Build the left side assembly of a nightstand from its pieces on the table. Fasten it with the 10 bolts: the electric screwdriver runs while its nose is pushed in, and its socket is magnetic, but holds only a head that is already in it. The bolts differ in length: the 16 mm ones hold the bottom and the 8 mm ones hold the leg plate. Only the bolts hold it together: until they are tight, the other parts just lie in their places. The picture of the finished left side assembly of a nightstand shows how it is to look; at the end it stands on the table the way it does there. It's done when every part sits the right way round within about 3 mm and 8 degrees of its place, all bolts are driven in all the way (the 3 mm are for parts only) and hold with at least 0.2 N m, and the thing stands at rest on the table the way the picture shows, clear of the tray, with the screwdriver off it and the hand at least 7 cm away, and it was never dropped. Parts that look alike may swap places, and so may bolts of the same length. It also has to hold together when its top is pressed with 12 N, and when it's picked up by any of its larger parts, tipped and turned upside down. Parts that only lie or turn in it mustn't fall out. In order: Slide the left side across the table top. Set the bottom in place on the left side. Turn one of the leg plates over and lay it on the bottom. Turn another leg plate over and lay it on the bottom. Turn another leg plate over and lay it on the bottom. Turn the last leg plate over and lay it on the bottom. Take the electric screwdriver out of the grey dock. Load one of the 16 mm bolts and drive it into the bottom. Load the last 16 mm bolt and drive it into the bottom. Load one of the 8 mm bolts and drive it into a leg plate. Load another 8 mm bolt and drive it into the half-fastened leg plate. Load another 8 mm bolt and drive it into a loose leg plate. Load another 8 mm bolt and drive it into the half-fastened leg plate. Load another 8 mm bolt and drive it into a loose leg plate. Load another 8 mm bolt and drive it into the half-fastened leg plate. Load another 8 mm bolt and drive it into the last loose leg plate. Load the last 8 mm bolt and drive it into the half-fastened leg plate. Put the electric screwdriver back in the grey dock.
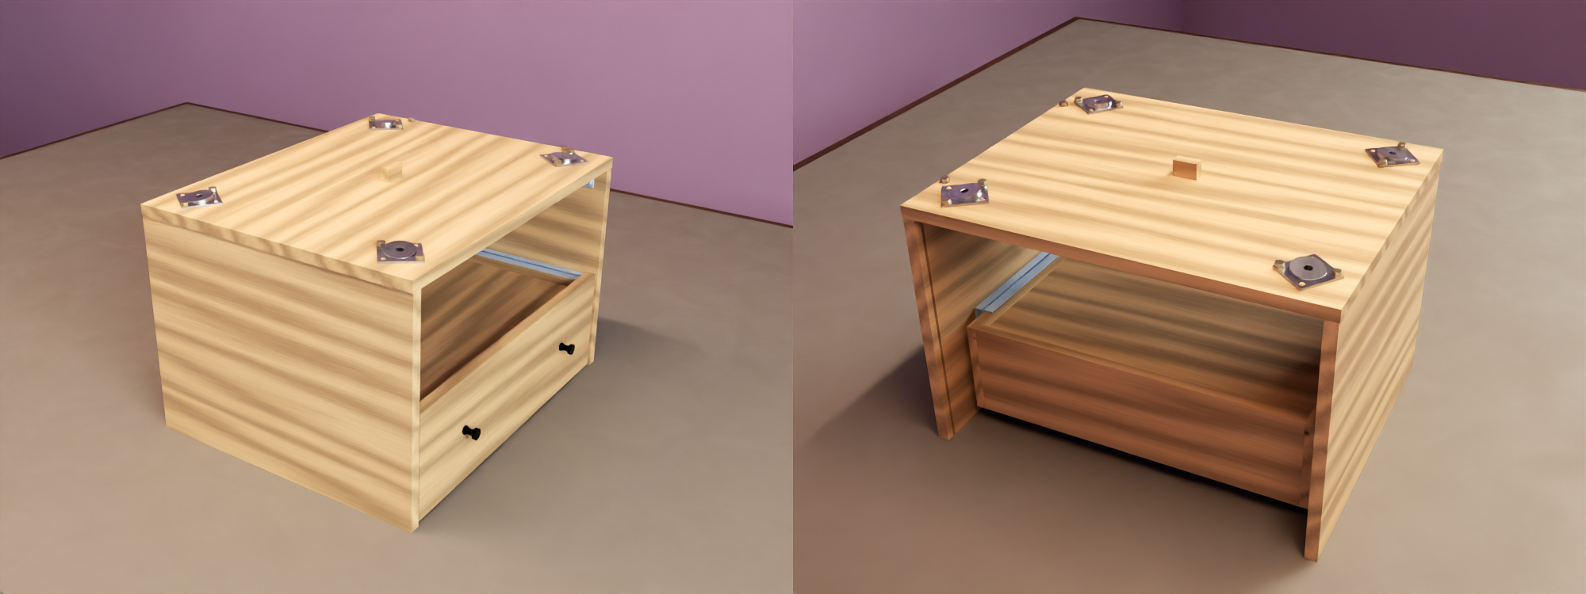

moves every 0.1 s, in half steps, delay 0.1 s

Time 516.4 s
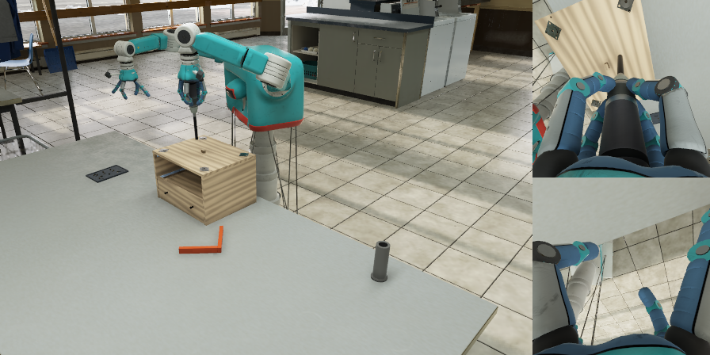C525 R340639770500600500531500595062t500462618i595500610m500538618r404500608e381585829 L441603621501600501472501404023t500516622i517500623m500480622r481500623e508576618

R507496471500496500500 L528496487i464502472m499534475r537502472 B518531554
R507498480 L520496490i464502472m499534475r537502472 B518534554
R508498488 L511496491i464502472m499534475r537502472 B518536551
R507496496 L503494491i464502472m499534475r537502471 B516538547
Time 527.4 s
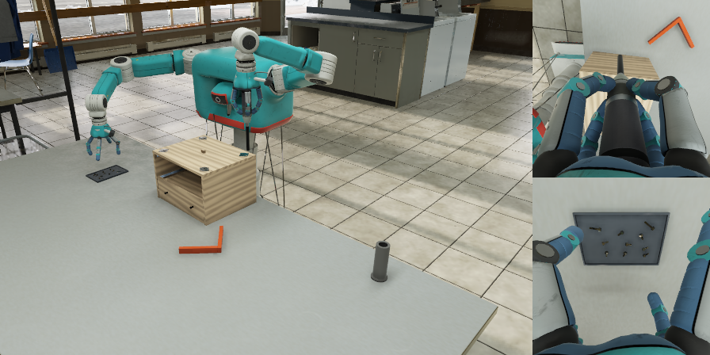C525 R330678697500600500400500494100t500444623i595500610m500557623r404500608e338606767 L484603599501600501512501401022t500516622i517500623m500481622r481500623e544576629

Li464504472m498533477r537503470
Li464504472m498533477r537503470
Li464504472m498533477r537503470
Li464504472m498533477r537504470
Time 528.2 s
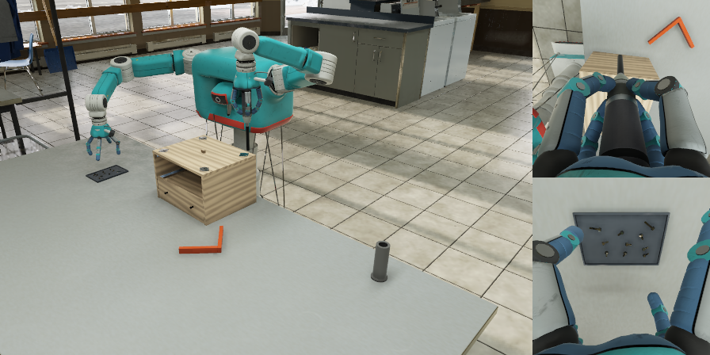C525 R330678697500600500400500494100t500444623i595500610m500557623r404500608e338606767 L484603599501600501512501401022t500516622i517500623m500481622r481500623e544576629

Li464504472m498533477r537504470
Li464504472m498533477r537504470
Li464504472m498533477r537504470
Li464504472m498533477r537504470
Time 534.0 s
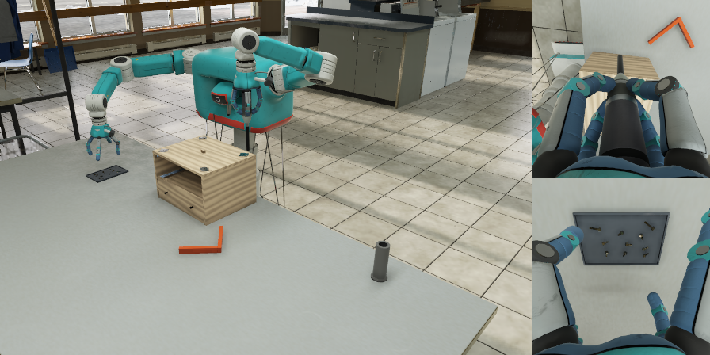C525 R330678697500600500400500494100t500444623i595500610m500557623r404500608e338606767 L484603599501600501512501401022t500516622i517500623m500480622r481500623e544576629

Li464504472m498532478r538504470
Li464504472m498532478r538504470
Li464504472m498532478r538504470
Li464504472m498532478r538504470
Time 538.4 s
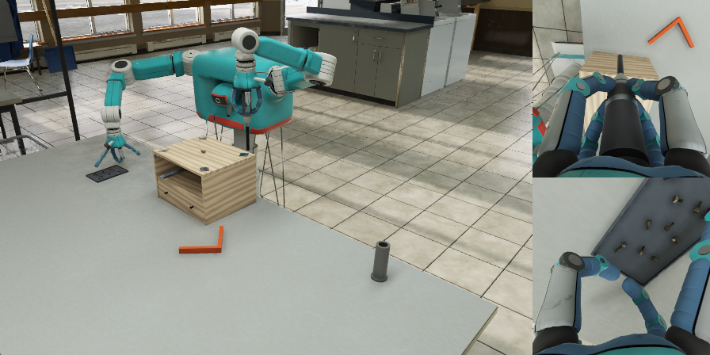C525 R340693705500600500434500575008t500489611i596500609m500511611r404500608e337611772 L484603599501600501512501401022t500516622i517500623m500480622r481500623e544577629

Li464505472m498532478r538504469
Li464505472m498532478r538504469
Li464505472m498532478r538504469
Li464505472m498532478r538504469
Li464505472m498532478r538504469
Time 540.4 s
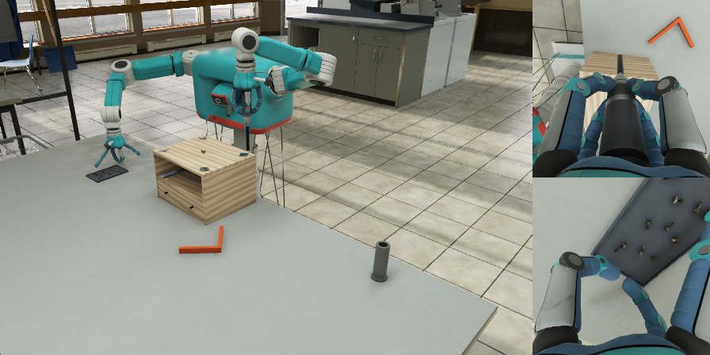C525 R340693705500600500434500575008t500489611i596500609m500511611r404500608e337611772 L484603599501600501512501401022t500516622i517500623m500480622r481500623e544577629

R500522488495504496500 Li464505472m498531478r538505469
R500526488495504496500 Li464505472m498531478r538505469
R501526490495504496500 Li464505472m498531478r538505469
R501520494 Li464505472m498531478r538505469
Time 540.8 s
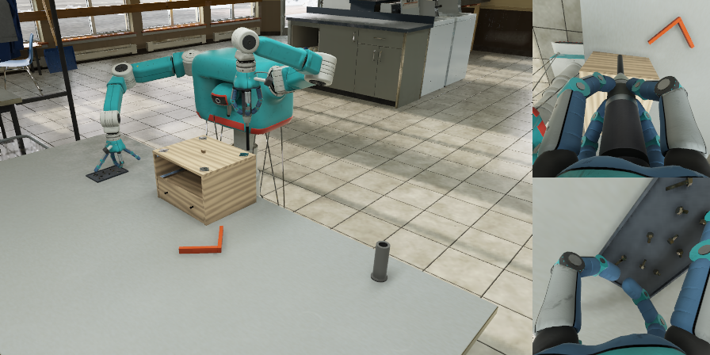C525 R340698703503600497436504577008t500489611i596500609m500511611r404500608e338615771 L484603599501600501512501401022t500516622i517500623m500480622r481500623e544577629

R502516499497502499500 Li464505472m498531478r538505469
R501512502 Li464505472m498531478r538505469
R501508502 Li464505472m498531478r538505469
R500504500 Li464505472m498531478r538505469
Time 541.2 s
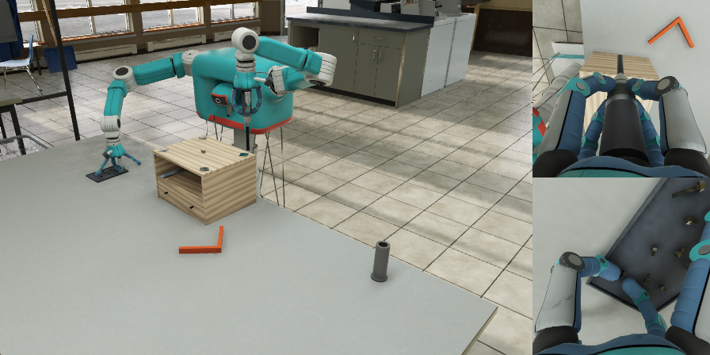C525 R340703702504600495437506578008t500489611i596500609m500511611r404500608e339618770 L484603599501600501512501401022t500516622i517500623m500480622r481500623e544577629

R501502502 Li464505472m498531478r538505469
Li464505472m498531478r538505469
Li464505472m498531478r538505469
Li464505472m498531478r538505469
Rt500499501m500502502 Li464505472m498531478r538505469
Li464505472m498531478r538505469
Rm500502503 Li464505472m498531478r538505469
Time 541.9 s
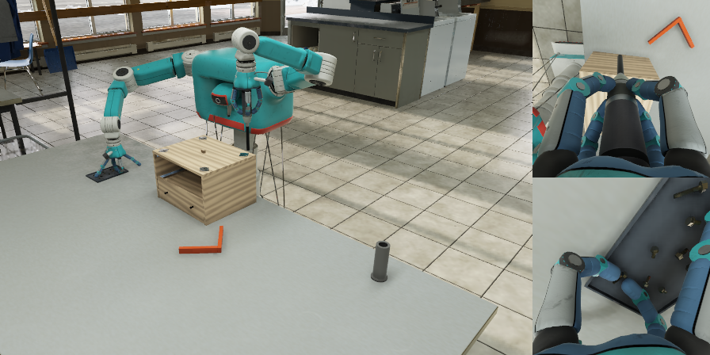C525 R340703702503600495437506578007t500489611i596500609m500510610r404500608e339619770 L485603599501600501512501401022t500516622i517500623m500480622r481500623e544577629

Rt500501501m500501503 Li464505472m498531479r538505469
Rt500504501m500497502 Li464505472m498531479r538505469
Rt500505500m500496501 Li464505472m498531479r538505469
Rt500505500m500496501 Li464505472m498531478r538505469
Rt500505500m500496501 Li464505472m498531478r538505469
Rt500499500m500501500 Li464505472m498531479r538505469
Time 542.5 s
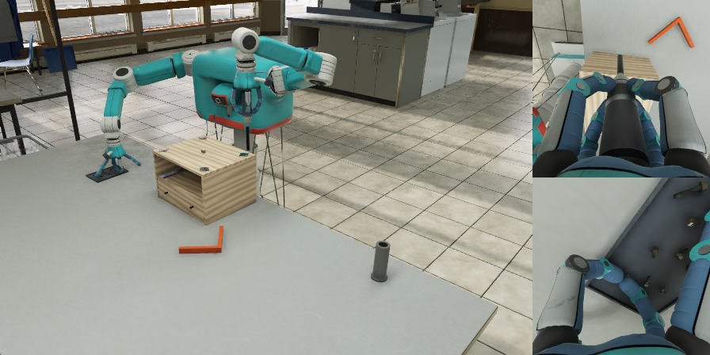C525 R340703702503600495437506578000t500494611i596500609m500506610r404500608e339619770 L485603599501600501512501401022t500516622i517500623m500480622r481500623e544577629

Rt500499499i499500501m500500499r501500501 Li464505472m498531479r538505469
Rm500500499 Li464505472m498531479r538505469
Li464505472m498531479r538505469
Rr501500501 Li464505472m498531479r538505469
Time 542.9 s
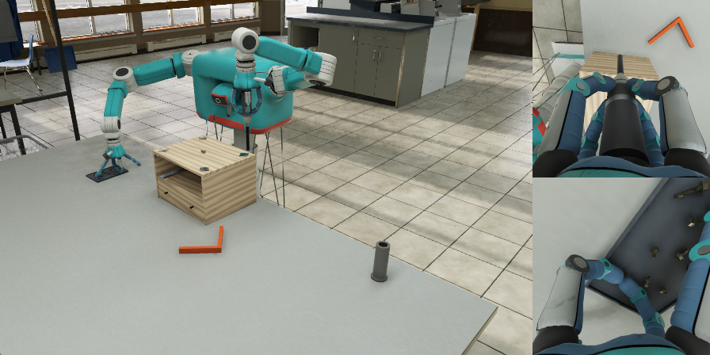C525 R340703702504600495437506578000t500494610i596500609m500506610r404500609e339619770 L484603599501600501512501401022t500516622i517500623m500480622r481500623e544577629

Rt500503499i498500502m500497499r502500502 Li464505472m498531479r538505469
Ri496500503m500496498r504500503 Li464505472m498531479r538505469
Ri495500504r505500504 Li464505472m498531479r538505469
Rr505500504 Li464505472m498531479r538505469
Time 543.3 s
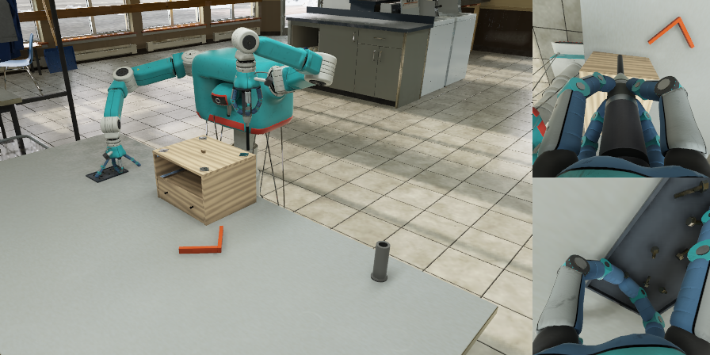C525 R340703702504600495437506578000t500494610i594500610m500506609r406500610e339619770 L484603599501600501512501401022t500516622i517500623m500480622r481500623e544577629

R501498502i495500504r505500503 Li464505472m498531479r538505469
R501494502i495500504r505500504 Li464505472m498531479r538505469
R501488502i495500504r505500503 Li464505472m498531479r538505469
R499480503m500495497r504500503 Li464505472m498531479r538505469
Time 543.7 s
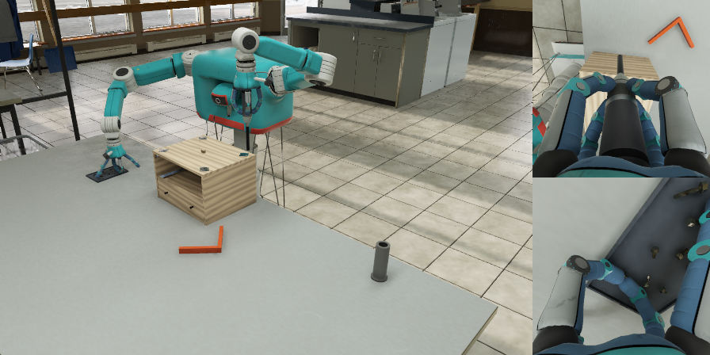C525 R340703702503600495437506578000t500495610i592500612m500506610r411500614e339619770 L485603599501600501512501401022t500516622i517500623m500480622r481500623e544577629

R501474504t500503498i496500503m500494496r506500503 Li464505472m498531479r538505469
R502472506504500502500r505500503 Li464505472m498531479r538505469
R502482511505500504500i498500502r506500503 Li464505472m498531479r538505469
R502494513506500506500 Li464505472m498531479r538505469
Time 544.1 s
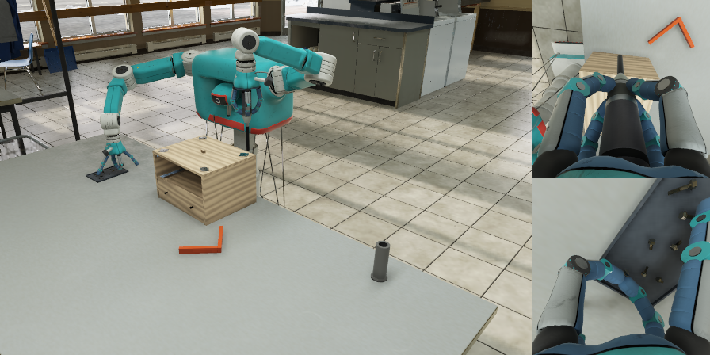C525 R340699703503600496437505578000t500495610i587500616m500506610r418500618e338616771 L484603599501600501512501401022t500516622i517500623m500480622r481500623e544577629

R499504513505500504500i498500501r504500502 Li464505472m498531479r538505469
R500512507504500502500r503500502 Li464505472m498531479r538505469
R501516504r503500502 Li464505472m498531479r538505469
R501512502 Li464505472m498531479r538505469
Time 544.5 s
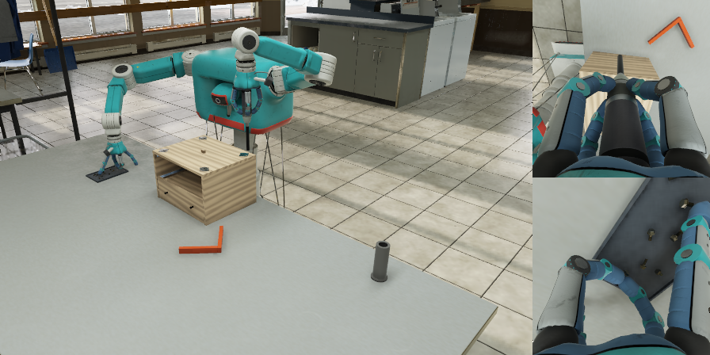C525 R340700705500600500437500578000t500495610i582500619m500506610r422500620e338616771 L484603599501600501512501401022t500516622i517500623m500480622r481500623e544577629

R501506502r502500501 Li464505472m498531479r538505469
R502506503 Li464505472m498531479r538505469
R501506502 Li464505472m498531479r538505469
R501506502 Li464505472m498531479r538505469
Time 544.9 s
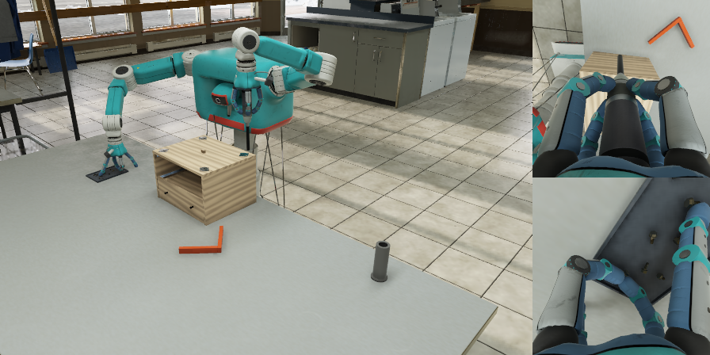C525 R340702705499600500437500578000t500495610i582500619m500506610r423500621e339617770 L485603599501600501512501401022t500516622i517500623m500480622r481500623e544577629

Li464505472m498531479r538505469
Li464505472m498531479r538505469
Li464505472m498531479r538505469
Li464505472m498531479r538505469
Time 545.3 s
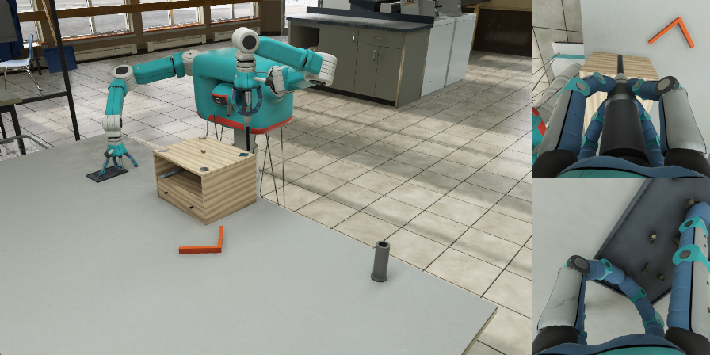C525 R340702705499600500437500578000t500495610i582500619m500506610r422500621e339617770 L485603599501600501512501401022t500516622i517500623m500480622r481500623e544577629

Ri503500498m500495497r502500501 Li464505472m498531479r538505469
Rt500501499i501500500m500498499r501500500 Li464505472m498531479r538505469
Rt500499500m500501500r500500501 Li464505472m498531479r538505469
Rt500498500m500502500r500500501 Li464505472m498531479r538505469
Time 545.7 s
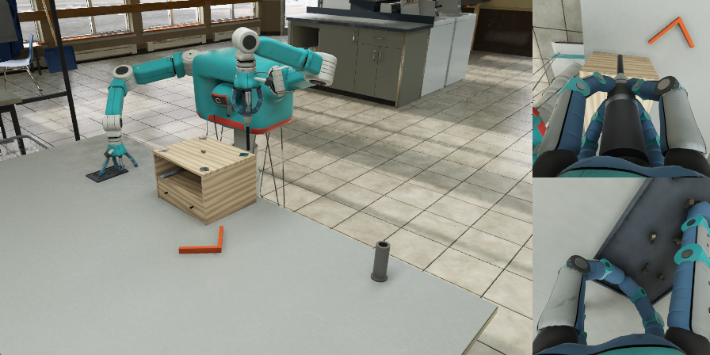C525 R340702705499600500437500578000t500494611i583500619m500506610r422500621e339617770 L485603599501600501512501401022t500516622i517500623m500480622r481500623e544577629

Rt500496500i501500499m500504500r501500500 Li464505472m498531479r538505469
Ri502500499r502500500 Li464505472m498531479r538505469
Rt500497500i502500498m500503500r498500498 Li464505472m498531479r538505469
Ri503500498 Li464505472m498531479r538505469
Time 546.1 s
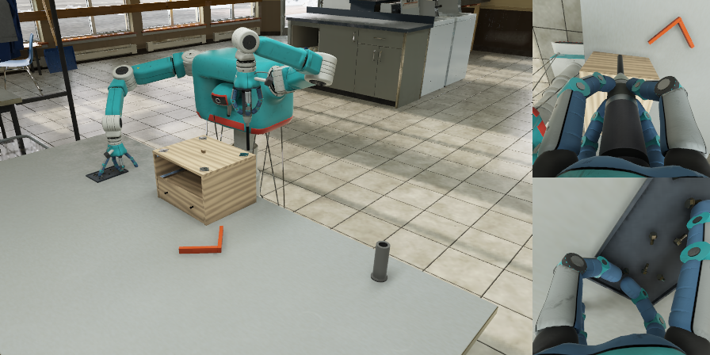C525 R340702705500600500437500578004t500491610i584500618m500509610r422500621e339617770 L485603599501600501512501401022t500516622i517500623m500480622r481500623e544577629

Li464505472m498531479r538505469
Ri498500502r499500500 Li464505472m498531479r538505469
Ri496500503 Li464505472m498531479r538505469
Ri495500503 Li464505472m498531479r538505469
Rr499500500 Li464505472m498531479r538505469
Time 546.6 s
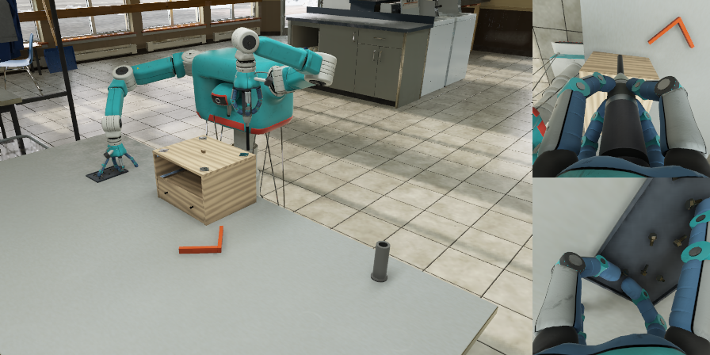C525 R339702704500600500437500578007t500490611i587500616m500510610r421500620e339617770 L485603599501600501512501401022t500516622i517500623m500480622r481500623e544577629

Ri495500503 Li464505472m498531479r538505469
Li464505472m498531479r538505469
Ri495500503r499500499 Li464505472m498531479r538505469
R503506505 Li464505472m498531479r538505469
R502508503i494500503 Li464505472m498531479r538505469
R502512503 Li464505472m498531479r538505469
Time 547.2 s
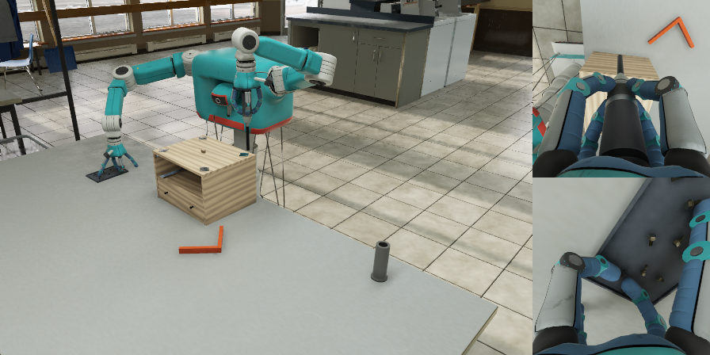C525 R339702704500600500437500578007t500490610i586500617m500510610r420500620e339617770 L485603599501600501512501401022t500516622i517500623m500480622r481500623e544577629

R502514503 Li464505472m498531479r538505469
R501516504i493500503 Li464505472m498531479r538505469
Rr501500501 Li464505472m498531479r538505469
R503516505i492500504 Li464505472m498531479r538505469
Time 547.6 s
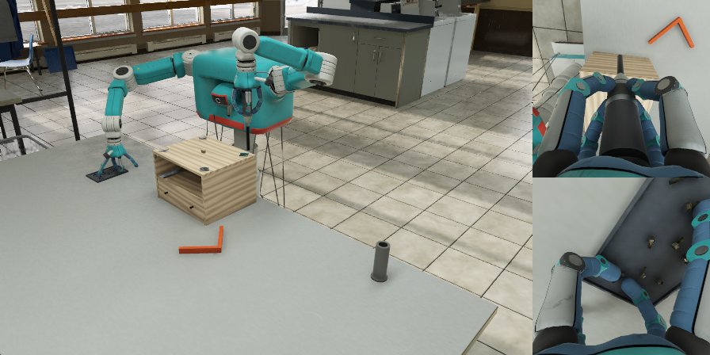C525 R339703704499600499437500578007t500490610i585500617m500510610r418500618e339618770 L485603599501600501512501401022t500516622i517500623m500480622r481500623e544577629

Ri491500505 Li464505472m498531479r538505469
Ri490500506r504500503 Li464505472m498531479r538505469
Ri488500507r505500503 Li464505472m498531479r538505469
Ri486500507r506500503 Li464505472m498531479r538505469
Ri485500508r505500503 Li464505472m498531479r538505469
Ri484500508r507500504 Li464505472m498531479r538505469
R505518508i484500508r508500504 Li464505472m498531479r538505469
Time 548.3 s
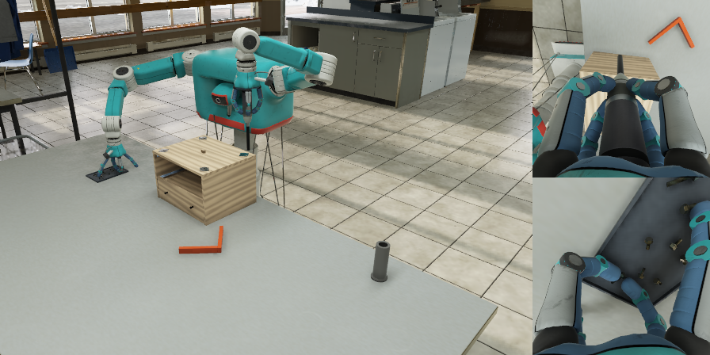C525 R339702704499600499437500578007t500490610i583500618m500510610r416500618e339618770 L485603599501600501512501401022t500516622i517500623m500480622r481500623e544577629

R505520508i484500508 Li464505472m498531479r538505469
Rr508500504 Li464505472m498531479r538505469
R505522508r510500505 Li464505472m498531479r538505469
Ri483500508 Li464505472m498531479r538505469
Li464505472m498531479r538505469
Rr511500506 Li464505472m498531479r538505469
Rr512500506 Li464505472m498531479r538505469
Li464505472m498531479r538505469
Rr513500507 Li464505472m498531480r538505469
Rt500504501i509500493m500496501r489500492 Li464505472m498531480r538505469
Ri512500491r487500491 Li464505472m498531479r538505468
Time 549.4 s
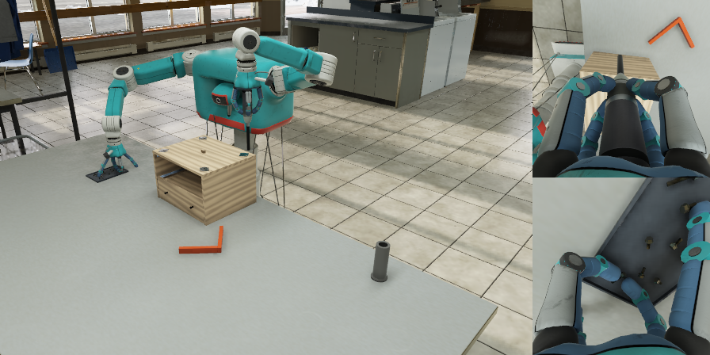C525 R339702704499600499437500578007t500490611i583500618m500510610r417500618e339618770 L485603599501600501512501401022t500516622i517500623m500480622r481500623e544577629

Rt500505500i512500491m500496500 Li464505472m498531479r538505469
Rt500501500m500499500 Li464505472m498531479r538505469
Rt500499501i501500499r499500499 Li464505472m498531479r538505469
Li464505472m498531479r538505469
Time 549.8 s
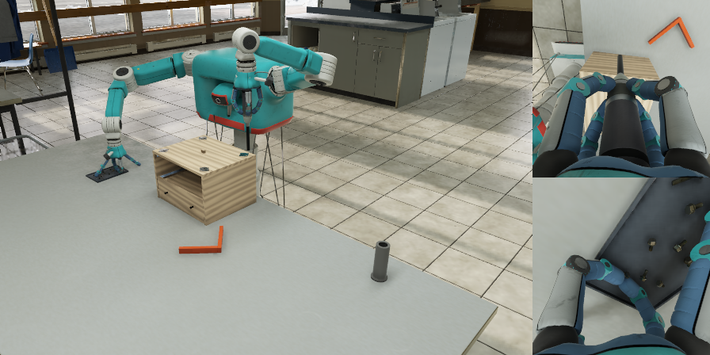C525 R339704704499600499437500578000t500494609i596500609m500506609r405500610e339618769 L485603599501600501512501401022t500516622i517500623m500480622r481500623e544577629

Li464505472m498531479r538505469
Ri498500501r501500501 Li464505472m498531479r538505469
Li464505472m498531479r538505469
Li464505472m498531479r538505469
Ri499500501r500500499 Li464505472m498531479r538505469
Rt500501501m500498500r501500500 Li464506472m498531479r538505468
Rt500502500i498500502m500497499r503500502 Li464506472m498531479r538505468
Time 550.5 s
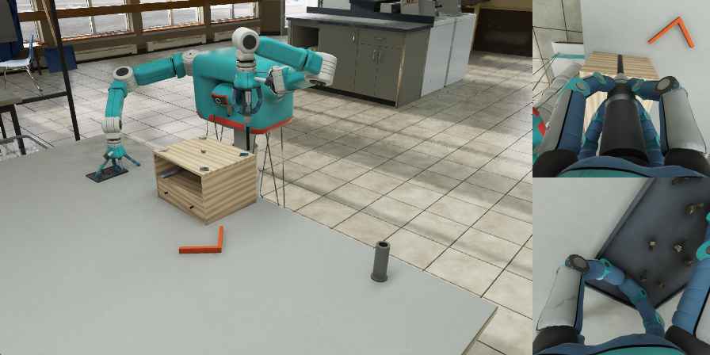C525 R339704704499600499437500578000t500494609i594500610m500506609r406500611e339618769 L485603599501600501512501401022t500516622i517500623m500480622r481500623e544577629

Ri496500503r505500503 Li464506472m498531479r538505469
Rt500501500i495500504r504500503 Li464506472m498531479r538505469
R502508506i495500504r504500503 Li464506472m498531479r538505469
R502502506i495500504 Li464506472m498531479r538505469
R502492506 Li464506472m498531479r538505469
R503482505r504500503 Li464506472m498531479r538505469
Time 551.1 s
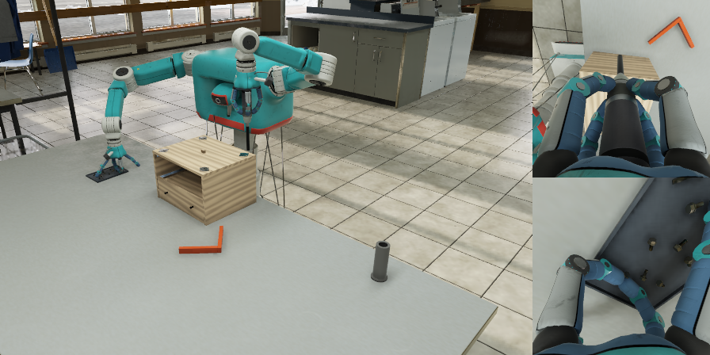C525 R339704704500600500437500578000t500494609i593500611m500506609r409500612e339618769 L485603599501600501512501401022t500516622i517500623m500480622r481500623e544577629

R502474503t500502499i495500504m500497498r504500503 Li464506472m498531479r538505469
R501472502t500503498i494500504m500496497r505500503 Li464506472m498531479r538505469
R501478502i494500504m500495497r506500503 Li464506472m498531479r538505469
Ri494500504r506500503 Li464506472m498531479r538505469
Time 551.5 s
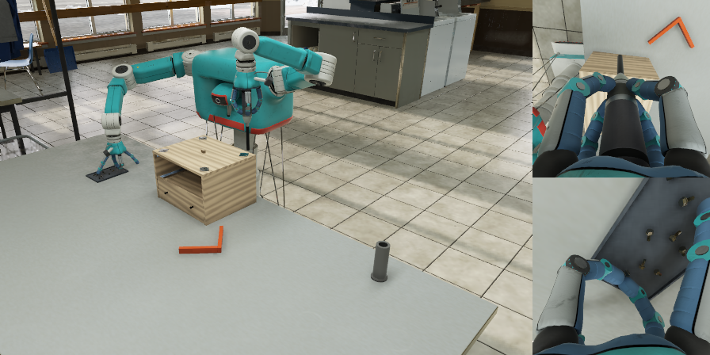C525 R339699705500600500437500578000t500495610i586500616m500506610r415500616e338616771 L484603599501600501512501401022t500516622i517500623m500480622r481500623e544577629

Ri494500503r504500503 Li464506472m498531479r538505469
Ri494500503r503500502 Li464506472m498531479r538505469
Rr504500502 Li464506472m498531479r538505469
Ri495500502r505500503 Li464506472m498531479r538505469
